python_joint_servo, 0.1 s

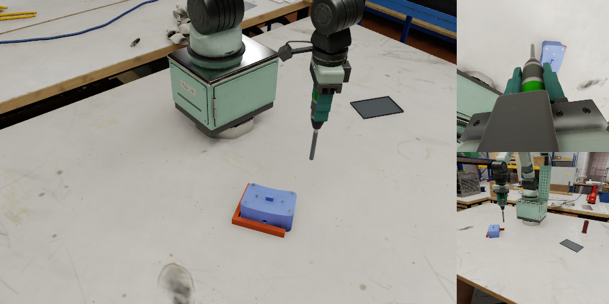R joints 6 18 3 118 -2 44 -54, 399 -51 282, -1 0 -100, 79 -61 0, 34. Camera 875 -688 816, -59 48 -65, 63 78 0
arm.servo_j([0.099, 0.321, 0.057, 2.066, -0.031, 0.760, -0.938])
arm.gripper.move(0.034)

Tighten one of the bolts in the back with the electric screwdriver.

arm.servo_j([0.179, 0.394, 0.037, 2.037, -0.034, 0.715, -1.034])
arm.gripper.move(0.000)
